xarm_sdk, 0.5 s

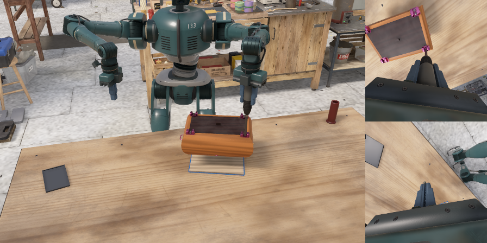R 450 -261 272, 0 0 -100, -95 31 0, 2. L 617 288 352, 1 0 -100, 54 84 0, 32. Base. Camera 1807 141 994, -85 -7 -53, -7 100 -3
right.set_servo_cartesian([449.5, -261.4, 272.4, -179.8, -0.2, -108.0])
right.set_gripper_position(12)
left.set_servo_cartesian([617.4, 288.4, 351.8, 179.9, 0.4, 147.5])
left.set_gripper_position(247)
base.move(0.0, 0.0, 0.0)

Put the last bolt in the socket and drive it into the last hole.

right.set_servo_cartesian([450.3, -261.1, 272.1, -179.9, -0.3, -108.0])
right.set_gripper_position(1)
left.set_servo_cartesian([618.9, 289.4, 357.0, 180.1, 0.0, 147.7])
left.set_gripper_position(0)
base.move(0.0, -0.1, 0.0)
